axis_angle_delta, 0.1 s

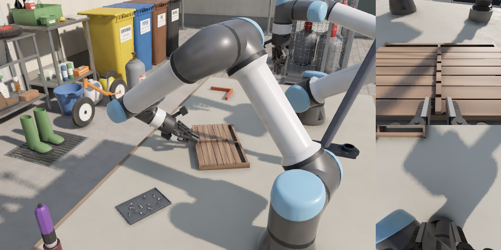R 220 -331 1023, -1 0 -100, 45 -89 0, 30. L 478 21 810, -73 -37 -57, -45 89 -1, 20. Camera 72 1046 1454, 34 -82 -47, -93 -38 -2

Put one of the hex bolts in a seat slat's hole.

left position: 0.3 0.3 1.1
